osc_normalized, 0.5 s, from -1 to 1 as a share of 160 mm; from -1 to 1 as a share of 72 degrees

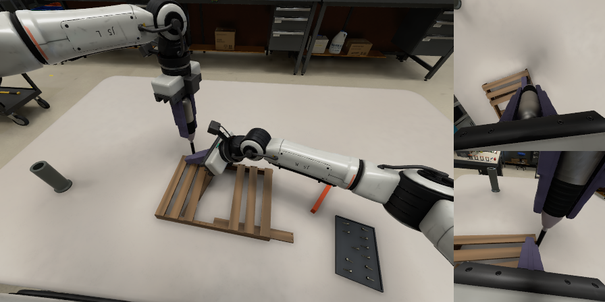R 513 171 43, 23 76 -61, 96 -29 1, 0. L 534 163 160, -3 -1 -100, 96 -28 -3, 36. Base. Head 6 48. Camera 148 8 508, 66 7 -74, 11 -99 0

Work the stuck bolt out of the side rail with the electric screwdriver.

[-0.021, -0.066, 0.086, 0.000, 0.000, 0.000, 1.00, 0.000, 0.000, 0.000, 0.000, 0.000, 0.000, 0.99, 0.000, 0.000, 0.000, 0.000, 0.000]
